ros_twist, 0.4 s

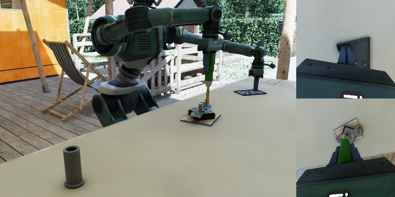R 463 -46 206, 0 -1 -100, 0 -100 1, 31. L 442 539 15, -1 0 -100, 51 -86 0, 3. Base. Camera 1005 -1003 379, -65 71 -26, 74 67 -1

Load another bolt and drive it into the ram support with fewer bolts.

right_twist: {linear: {x: -0.007, y: -0.001, z: -0.005}, angular: {x: 0.00, y: 0.00, z: 0.00}}
right_gripper: {position: 0.000}
left_twist: {linear: {x: 0.000, y: 0.000, z: 0.000}, angular: {x: 0.00, y: 0.00, z: 0.00}}
left_gripper: {position: 0.000}
cmd_vel: {linear: {x: 0.000, y: 0.000}, angular: {z: 0.000}}
